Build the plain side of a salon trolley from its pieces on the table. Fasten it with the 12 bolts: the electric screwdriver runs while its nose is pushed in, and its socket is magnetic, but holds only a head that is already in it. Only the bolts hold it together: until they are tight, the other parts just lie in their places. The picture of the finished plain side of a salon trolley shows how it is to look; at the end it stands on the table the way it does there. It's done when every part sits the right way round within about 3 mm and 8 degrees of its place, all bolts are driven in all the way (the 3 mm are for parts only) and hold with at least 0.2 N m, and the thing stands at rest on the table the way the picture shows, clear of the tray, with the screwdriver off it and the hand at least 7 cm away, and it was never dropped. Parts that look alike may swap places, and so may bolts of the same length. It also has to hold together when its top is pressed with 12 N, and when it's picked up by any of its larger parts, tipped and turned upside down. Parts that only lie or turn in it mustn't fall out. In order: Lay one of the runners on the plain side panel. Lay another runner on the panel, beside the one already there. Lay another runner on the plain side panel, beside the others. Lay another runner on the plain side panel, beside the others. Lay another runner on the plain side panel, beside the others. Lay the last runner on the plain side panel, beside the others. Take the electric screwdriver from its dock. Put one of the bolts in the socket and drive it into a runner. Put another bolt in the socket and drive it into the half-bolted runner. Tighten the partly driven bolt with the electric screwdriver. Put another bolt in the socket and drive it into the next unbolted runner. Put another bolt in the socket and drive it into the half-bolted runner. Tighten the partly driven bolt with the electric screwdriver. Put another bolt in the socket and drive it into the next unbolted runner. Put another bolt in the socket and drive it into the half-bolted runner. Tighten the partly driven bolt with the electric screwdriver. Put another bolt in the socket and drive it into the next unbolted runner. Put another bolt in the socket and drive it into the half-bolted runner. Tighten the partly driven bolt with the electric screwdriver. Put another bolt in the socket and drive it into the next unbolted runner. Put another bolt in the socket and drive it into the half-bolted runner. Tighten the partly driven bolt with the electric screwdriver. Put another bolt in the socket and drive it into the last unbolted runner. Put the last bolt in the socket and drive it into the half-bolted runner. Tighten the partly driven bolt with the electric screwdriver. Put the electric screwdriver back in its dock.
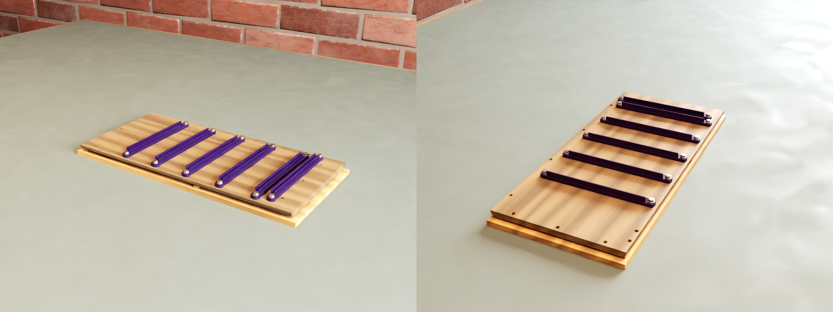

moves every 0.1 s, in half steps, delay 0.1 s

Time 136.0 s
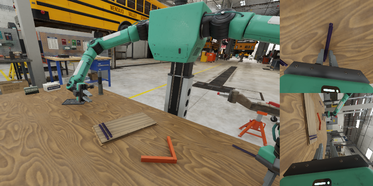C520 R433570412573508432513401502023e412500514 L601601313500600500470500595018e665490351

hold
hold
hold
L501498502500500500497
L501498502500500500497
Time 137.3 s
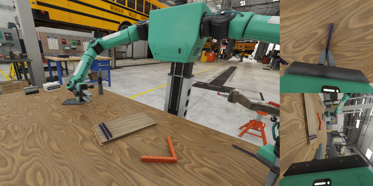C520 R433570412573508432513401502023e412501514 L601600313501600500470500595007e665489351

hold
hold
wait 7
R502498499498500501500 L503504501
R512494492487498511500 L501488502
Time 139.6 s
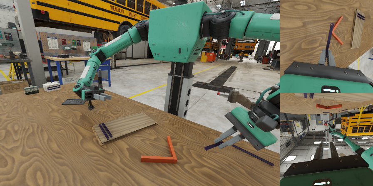C520 R466557385581494442557531576025e422520501 L561571336448580530463447576008e666486352

R554476456421500544500e526536461 L414458548529488533500
R554476456421502542500 L415460550531490532500
R556478455422504542500 L416458547530492530500
R559478456422504542500 L419456548532492529500
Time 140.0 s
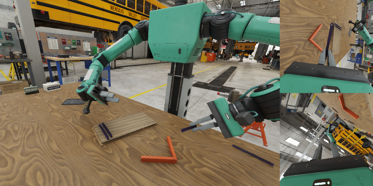C520 R477553376584489446540579546029e426526494 L544564345431560540471426561008e663491350

R562478457421506540500 L421456549532492529500
R562478459424506536500 L419456548532494529500e464554495
R561480460433506532500 L419454543532494529500
R560482463457504521500 L421456542531496527500
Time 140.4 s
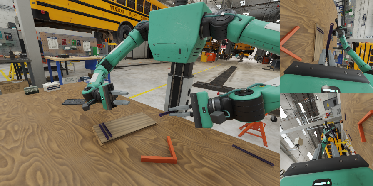C520 R490548366586484451514599492029e436535485 L526554355419533548486409540008e656502349

R558486468480502510500 L429460541530496526500
R548488475493502503500 L447470532523498520500
R536490483 L467480523515498513500
R519494493 L485488514
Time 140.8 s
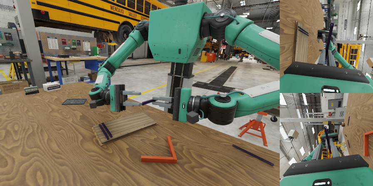C520 R502546358586483452506597477029e442539477 L512547362414509550502402521008e648515351

hold
L499498503
R499498503
hold
hold
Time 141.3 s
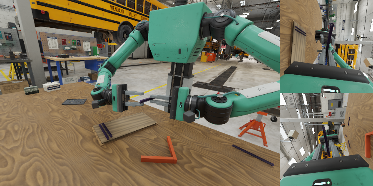C520 R503546358586483452506597477029e443539476 L511546363414507550503402519008e647517352

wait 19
R504498503501500502500
R512496501502502504500
R517494499503502505483
R518494496
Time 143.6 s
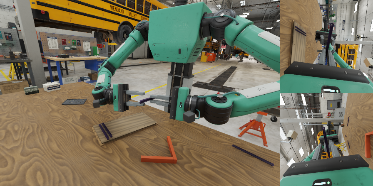C520 R505545357586485451504597478029e443539476 L511546363414507550503402519008e647517352

R515494495499500503481
R512496497
R508496498
hold
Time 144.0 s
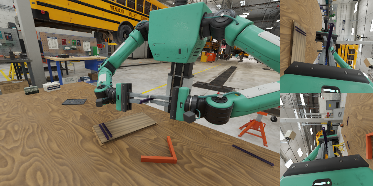C520 R508545356586487451502598478009e443538474 L511547362414507550503402519008e647517352

R504496503500500500500
R504496503500500500491
hold
hold
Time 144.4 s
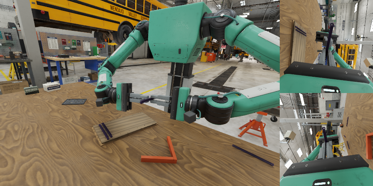C520 R508545356586488450502598479003e443538474 L511546362414507550503402519008e647517352

hold
hold
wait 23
L496498506501502502514
hold
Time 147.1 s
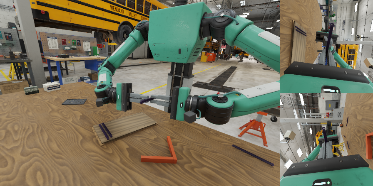C520 R508545356586487451502598478002e443538474 L511546363414507550503402519020e647518352

L497498504500500500500
R499498503 L501498502
hold
hold
L508498498
